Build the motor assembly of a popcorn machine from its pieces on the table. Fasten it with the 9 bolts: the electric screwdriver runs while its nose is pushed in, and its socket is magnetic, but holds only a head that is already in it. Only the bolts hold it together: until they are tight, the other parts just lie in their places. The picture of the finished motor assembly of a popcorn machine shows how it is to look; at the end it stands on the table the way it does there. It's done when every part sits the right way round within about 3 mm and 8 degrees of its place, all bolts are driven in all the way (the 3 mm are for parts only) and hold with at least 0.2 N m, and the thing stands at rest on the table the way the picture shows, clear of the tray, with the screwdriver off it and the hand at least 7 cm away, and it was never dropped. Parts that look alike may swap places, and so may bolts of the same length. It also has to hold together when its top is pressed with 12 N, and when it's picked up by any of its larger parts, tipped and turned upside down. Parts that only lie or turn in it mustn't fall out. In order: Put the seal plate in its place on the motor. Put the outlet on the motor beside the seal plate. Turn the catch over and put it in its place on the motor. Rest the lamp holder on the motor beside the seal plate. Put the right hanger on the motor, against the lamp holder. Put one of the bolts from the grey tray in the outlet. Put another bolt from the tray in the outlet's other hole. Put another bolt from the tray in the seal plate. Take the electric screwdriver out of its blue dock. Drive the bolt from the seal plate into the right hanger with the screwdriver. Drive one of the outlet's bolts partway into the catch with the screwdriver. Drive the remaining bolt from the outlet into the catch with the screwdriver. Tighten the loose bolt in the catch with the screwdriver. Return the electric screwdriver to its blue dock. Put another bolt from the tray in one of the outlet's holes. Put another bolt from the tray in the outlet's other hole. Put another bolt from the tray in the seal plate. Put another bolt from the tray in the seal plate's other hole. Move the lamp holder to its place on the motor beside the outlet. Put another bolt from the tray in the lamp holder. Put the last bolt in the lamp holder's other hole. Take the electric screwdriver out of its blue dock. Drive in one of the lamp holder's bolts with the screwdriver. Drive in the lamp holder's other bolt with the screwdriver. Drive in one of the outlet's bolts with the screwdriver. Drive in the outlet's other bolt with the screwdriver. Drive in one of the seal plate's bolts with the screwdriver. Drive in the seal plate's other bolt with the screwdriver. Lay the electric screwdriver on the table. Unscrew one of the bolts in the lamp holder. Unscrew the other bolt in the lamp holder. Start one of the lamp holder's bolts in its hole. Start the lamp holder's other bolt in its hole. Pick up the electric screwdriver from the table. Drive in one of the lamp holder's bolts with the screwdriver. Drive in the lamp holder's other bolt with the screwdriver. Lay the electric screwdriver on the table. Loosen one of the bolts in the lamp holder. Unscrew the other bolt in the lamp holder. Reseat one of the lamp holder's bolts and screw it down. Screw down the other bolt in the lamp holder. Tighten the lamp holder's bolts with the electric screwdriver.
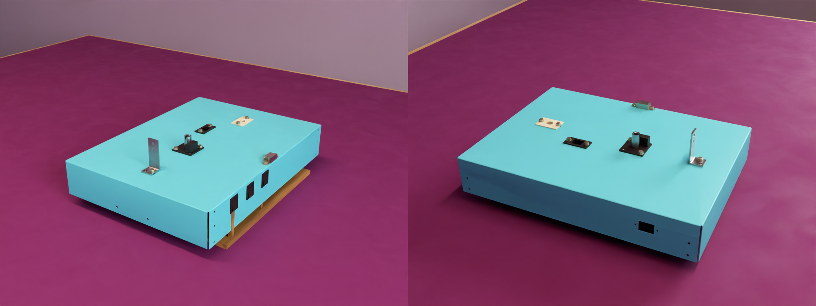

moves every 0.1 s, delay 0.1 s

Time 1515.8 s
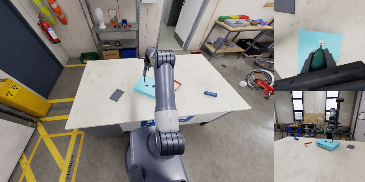C554 R513660424485599501506500600031e526569345 E494554

R500499499499492500500
R500499498499485500500
R501498497500482500500
R501498497500483500500
R501498498500490500500
